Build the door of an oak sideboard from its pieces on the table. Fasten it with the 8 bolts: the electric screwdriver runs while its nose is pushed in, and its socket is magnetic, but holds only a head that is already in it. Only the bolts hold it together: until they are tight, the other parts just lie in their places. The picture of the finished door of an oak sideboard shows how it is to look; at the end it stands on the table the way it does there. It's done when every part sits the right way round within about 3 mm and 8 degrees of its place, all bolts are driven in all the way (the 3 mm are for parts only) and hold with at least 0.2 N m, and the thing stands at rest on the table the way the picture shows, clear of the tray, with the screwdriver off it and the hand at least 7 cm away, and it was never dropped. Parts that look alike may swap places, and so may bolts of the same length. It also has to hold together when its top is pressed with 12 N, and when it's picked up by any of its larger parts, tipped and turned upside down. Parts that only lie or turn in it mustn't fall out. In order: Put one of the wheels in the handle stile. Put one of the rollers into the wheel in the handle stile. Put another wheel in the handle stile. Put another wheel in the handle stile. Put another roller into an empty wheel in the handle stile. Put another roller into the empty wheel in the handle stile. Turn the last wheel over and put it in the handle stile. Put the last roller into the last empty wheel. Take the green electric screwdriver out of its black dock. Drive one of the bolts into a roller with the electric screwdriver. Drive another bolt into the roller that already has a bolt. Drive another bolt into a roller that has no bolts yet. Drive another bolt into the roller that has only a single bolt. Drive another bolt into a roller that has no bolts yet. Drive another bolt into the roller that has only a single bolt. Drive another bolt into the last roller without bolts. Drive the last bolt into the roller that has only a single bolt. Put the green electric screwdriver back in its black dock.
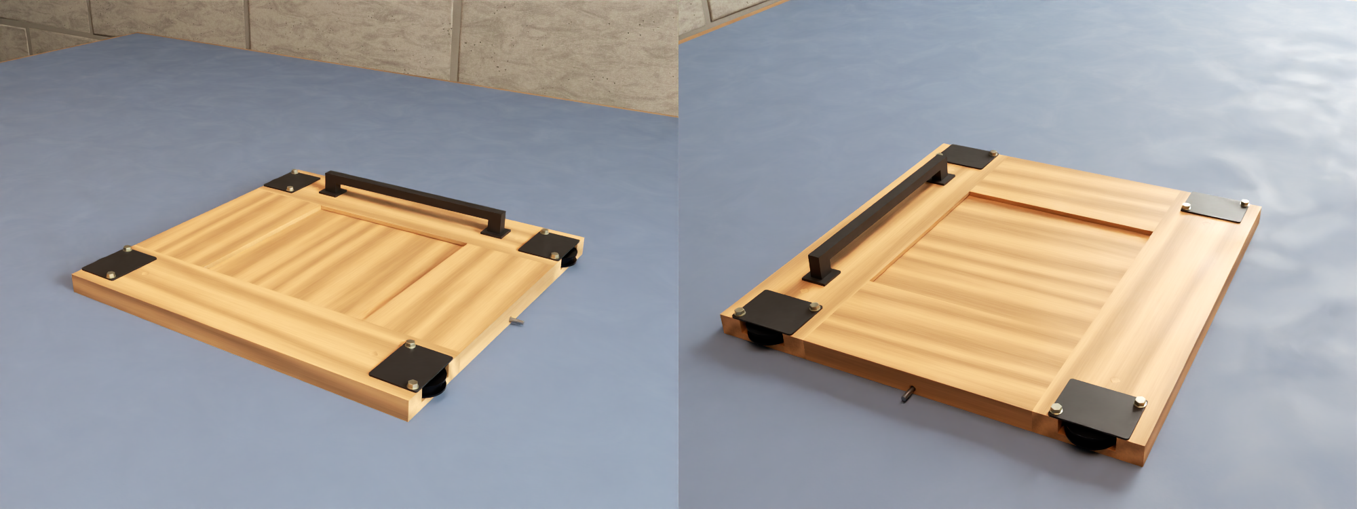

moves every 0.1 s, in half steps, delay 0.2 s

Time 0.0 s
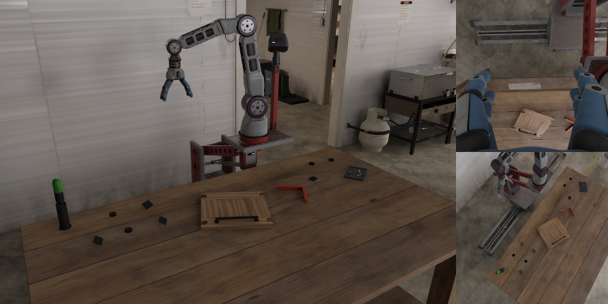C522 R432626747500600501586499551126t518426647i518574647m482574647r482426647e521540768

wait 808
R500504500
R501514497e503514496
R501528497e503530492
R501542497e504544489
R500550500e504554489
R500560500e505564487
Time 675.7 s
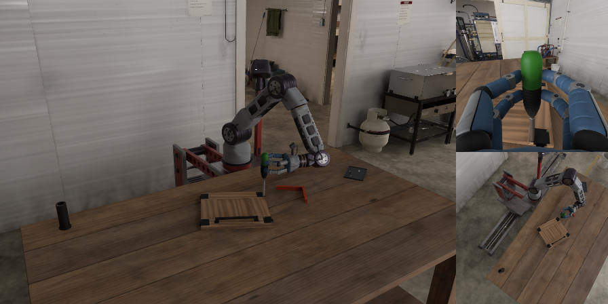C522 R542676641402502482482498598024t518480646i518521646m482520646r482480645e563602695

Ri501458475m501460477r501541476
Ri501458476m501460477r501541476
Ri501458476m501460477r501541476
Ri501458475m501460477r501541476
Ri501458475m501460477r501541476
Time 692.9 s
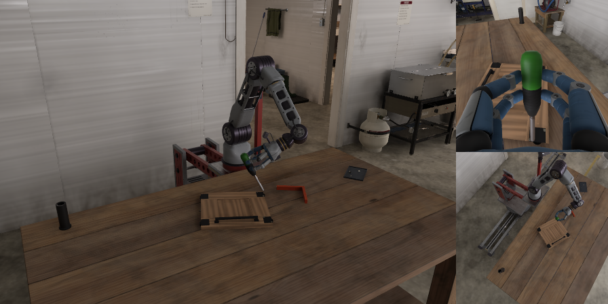C522 R524674640414548485483499598024t518480646i518520646m482520646r482480646e538583710

R572496567496514491500
R577500572495514489500
R577502574495514489500
R577502574496516491500t501530484
R578502571496516491500
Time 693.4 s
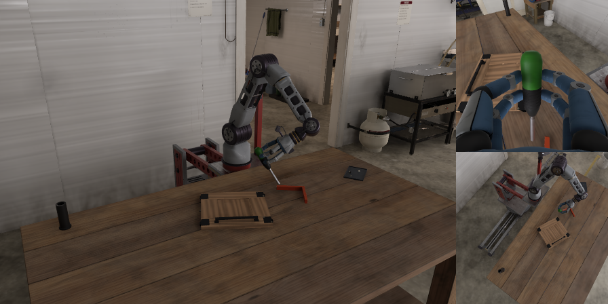C522 R540673655416554491492504600024t518480646i518520646m482520646r482480646e543582716

R577506572496514491500
R575508573496514491500
R576510570496516491500
R577510569496514491500
R577510569494514492500
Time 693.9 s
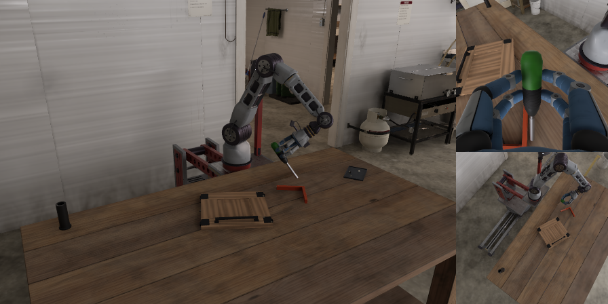C522 R563675676421561499507510599024t519480646i518521646m482520646r482479646e550582722

R577510569494516492500
R578512567494516492500
R578512567494514492500
R579512569494514492500
R579512569492514493500
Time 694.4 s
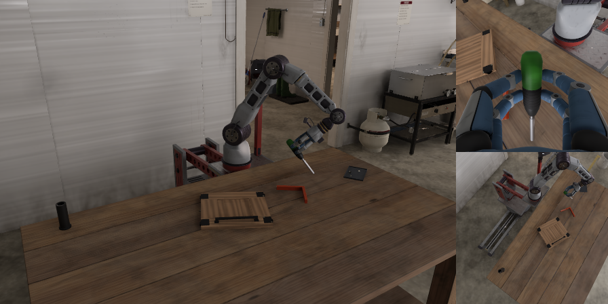C522 R585678694426567505520515597024t519480646i518521646m482520646r482480646e559585726

R577514568493514495500
R577514568493516495500
R578514565492516493500
R577514563492514493500
R577514563493514495500
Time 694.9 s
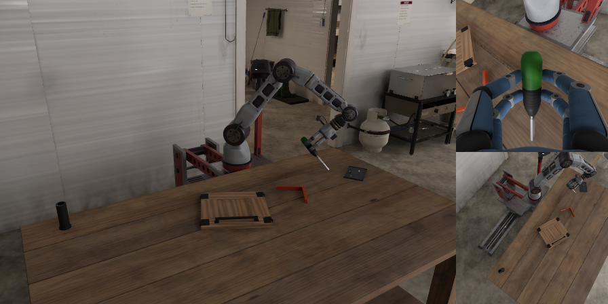C522 R606682713430571509533521592024t519480646i518521646m482520646r482480646e571591732

R576514561493514495500
R571516555495512494500
R560518547496510495500
R550522536496508497500
R538522524496506497500
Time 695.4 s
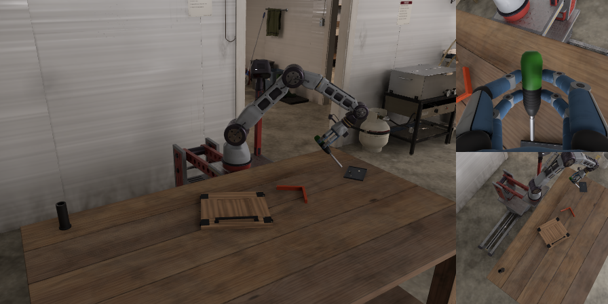C522 R625685728435575511544525586024t519480646i518521646m482520646r482480646e582599737

R525522510
R512518501499502498500
R504510498
hold
hold
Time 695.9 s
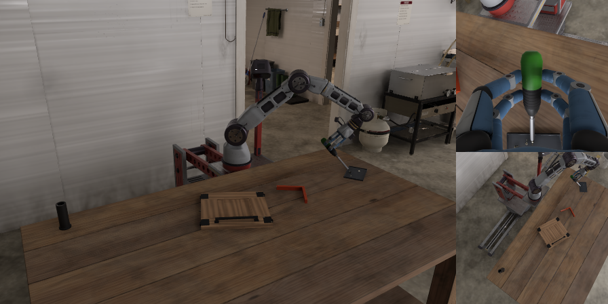C522 R635691734437577513549527583024t519480646i518521646m482520646r482480646e589606739

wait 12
Rr501540477
Ri501457474r501540477
Rt499530485m501459476r501540477
Rm501459476r501540477
Ri501457474r501540477
Rr501540477
Rr501540477
Rr501540477
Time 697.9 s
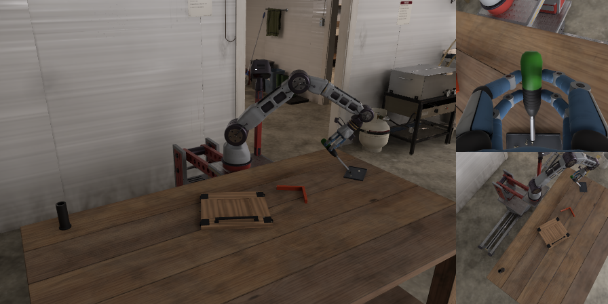C522 R636692734437577513549526583024t518480646i518520646m482520646r482480646e589606739

Rr501540477
Rr501540477
Rr501540477
Rr501540477
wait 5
R502498499
R505500497
R508504494
R510504493
R508502494
R506500495
R503502496
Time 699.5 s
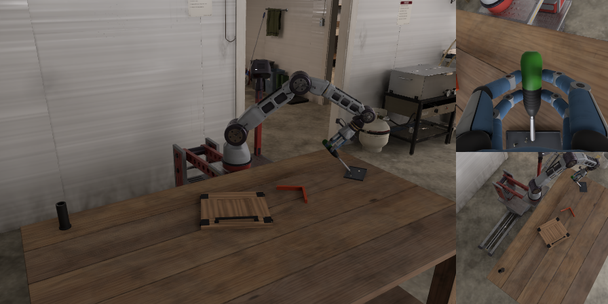C522 R637693733437577513549526583024t518480646i518520646m482520646r482480646e590607738

R503502496
R503502496
R503502492500498500500
R505500487500494500500
R508500480500490500500
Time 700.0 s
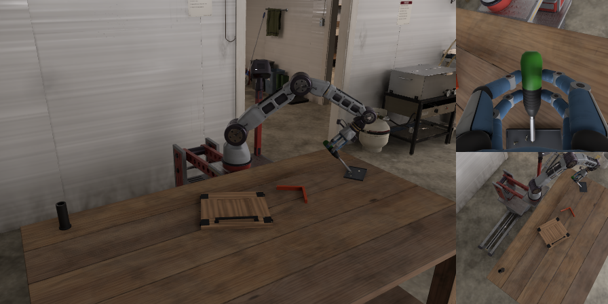C522 R638694732437577513549526583024t518480646i518520646m482520646r482480645e591608738

R509500478500486500500
R509500473500482500500
R510500471500478500500
R510502471498478501500
R511500472498480501500
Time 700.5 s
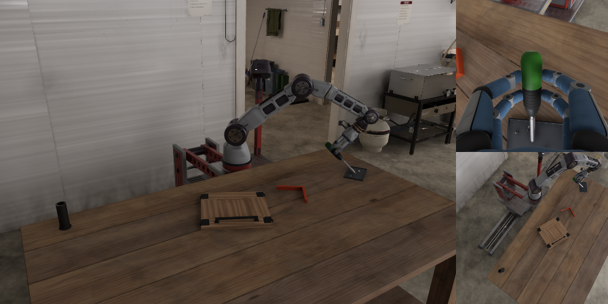C522 R640694726436577506540526588024t518480646i518520646m482520646r482480645e593611737

R511498472500482500500
R512498474500484500500
R511498481500490500500
R507500488500494500500
hold
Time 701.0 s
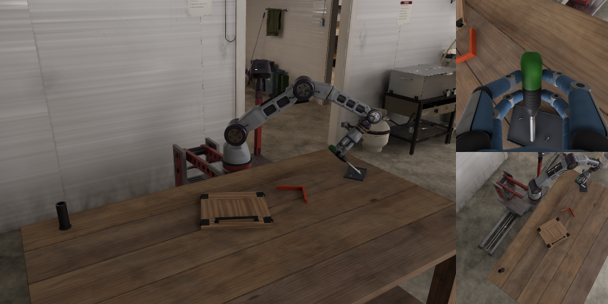C522 R643694718436577494524527593024t518480646i518520646m482520646r482480645e595613736

R502498499
hold
hold
hold
hold
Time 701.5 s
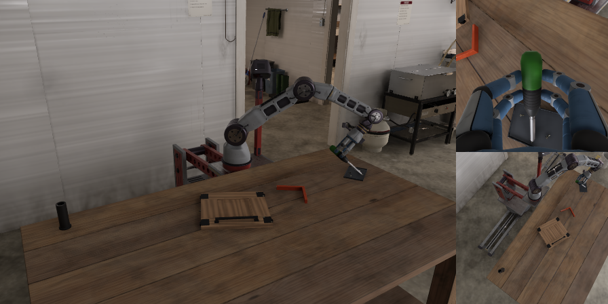C522 R644694717437577493521527594024t518480646i518520646m482520646r482480645e596614736

hold
hold
hold
hold
hold
hold
hold
Ri500458475
hold
hold
Rt501530484
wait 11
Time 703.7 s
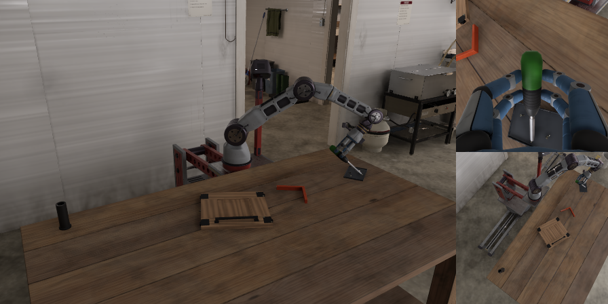C522 R644694717437577493521526594024t519480646i518521646m482520646r482480646e596614736

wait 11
Rt499530485
hold
R504498498501498502500
R505498496
R506500495500498500500
R505500496499498498500
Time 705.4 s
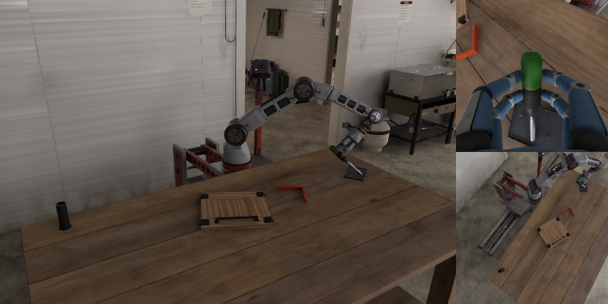C522 R644694717437577493521526594024t518480646i518520646m482520646r482480645e596615736

R502502499498498496500
R498506501497500495500
R493510503496500491500
R489516505493502486500
R490518507492502484500
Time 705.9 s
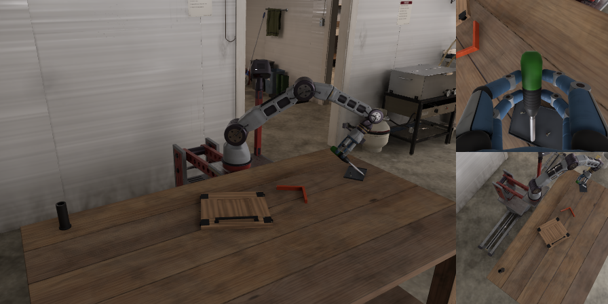C522 R645695716438578491520527594024t518480646i518520646m482520646r482480645e596614736

R489518505492502484500
R491520504491502482500
R493518503492502484500
R496508502
R502500499
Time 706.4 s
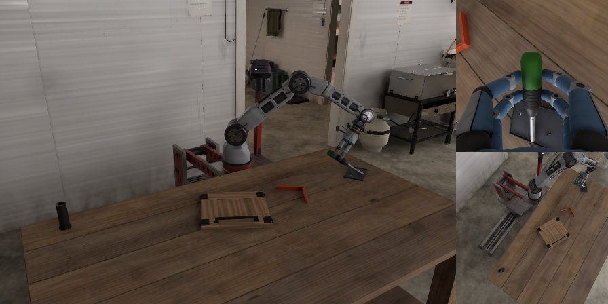C522 R642699717448585486525530592024t518480646i518520646m482520646r482480645e589606739

hold
hold
hold
hold
hold
hold
hold
hold
hold
hold
hold
hold
hold
Rt500531484
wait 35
R500496500
R498492501
R495488503
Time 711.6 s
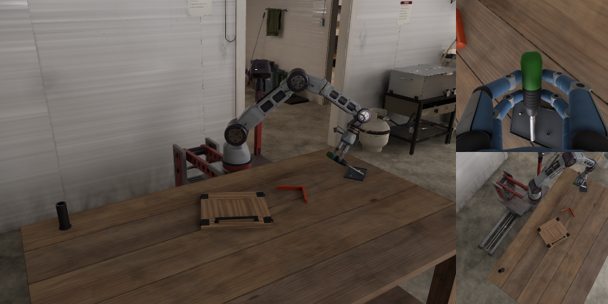C522 R642701717453587484527531591024t518480646i518521646m482520646r482480645e587604739

R493484503
R491480495
R489478481498498501500
R484480457496498502500
R480482434495496504500
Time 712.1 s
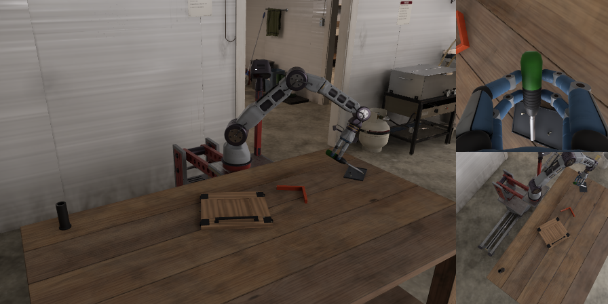C522 R641699718453587484527531591024t518480646i518521646m482520646r482480646e585602740

R474484417495496507500
R469484408494494510500
R464484402494494510500
R462484403494496510500
R460486402494496510500
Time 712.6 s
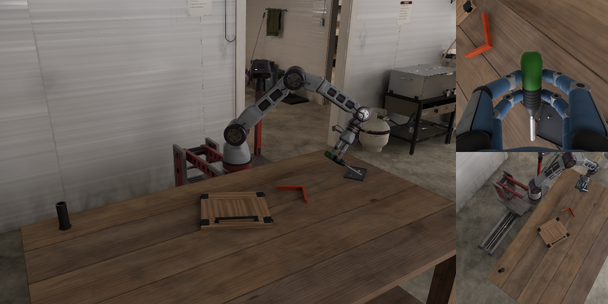C522 R634693699449584479522536591024t518480646i518521646m482520646r482480646e582600733

R460488402494494512500
R457486405495494513500t501530484
R454484409495494513500
R449482411495496513500
R443482414495496513500
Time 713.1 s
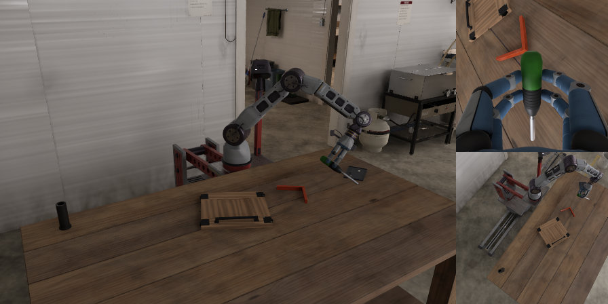C522 R623690675443578474515541590024t518480646i518521646m482520646r482480646e579601722

R442482417497496512500
R443482418498496514500
R442484419498496514500
R439484423498496514500
R435484425498496514500
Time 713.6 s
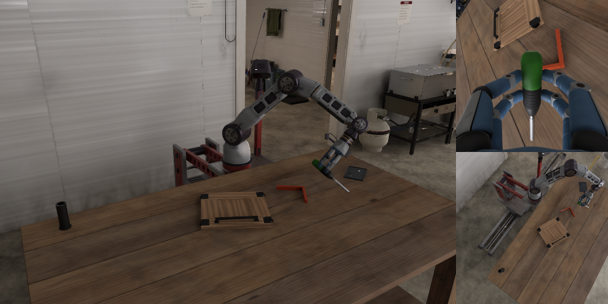C522 R608685651435570470506544589024t519480646i518521646m482520646r482480646e575601712

R432484428499498516500
R431484431501498515500
R432484433501498515500
R431484433501498517500
R431486433501498517500
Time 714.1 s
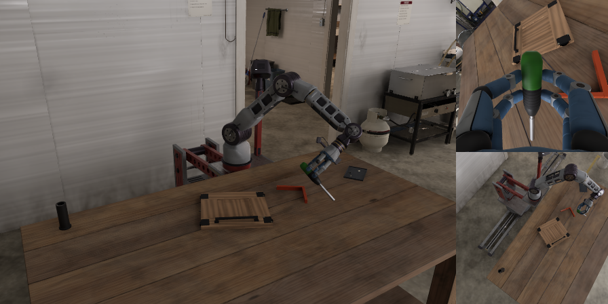C522 R588681629426559468497544590024t519480646i518521646m482520646r482480646e569601703

R429486439503498516500
R428486446503498516500
R424486448503498516500
R424486448503498516500
R422488449505500515500
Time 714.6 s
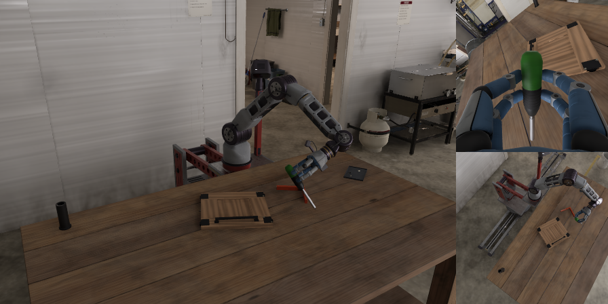C522 R568676612418548469489540591024t519480646i518521646m482520646r482480646e563603694

R419490452506500517500
R421488456506500517500
R425486458506500517500
R422486462506500517500t499530485
R419490465508500516500
